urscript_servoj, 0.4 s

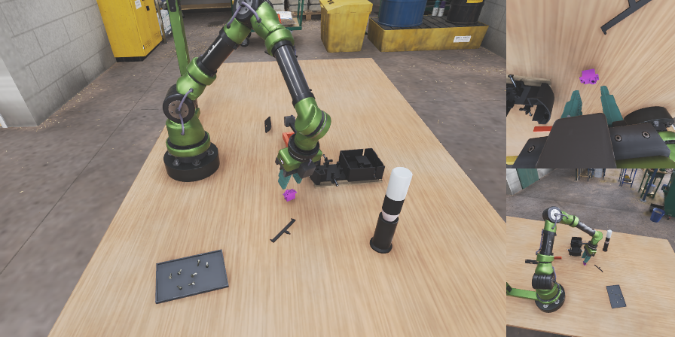R joints -6 40 -52 108 13 87 -30, 299 -158 65, -18 31 -93, -87 -50 0, 35. Camera 260 -793 579, -7 80 -60, 100 5 -5
servoj([-0.1128, 0.7051, -0.9133, 1.8841, 0.2293, 1.5176, -0.5217])
rq_move(160)

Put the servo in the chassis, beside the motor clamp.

servoj([-0.4144, 0.6128, -1.0871, 2.1479, 0.4854, 1.0000, -0.3649])
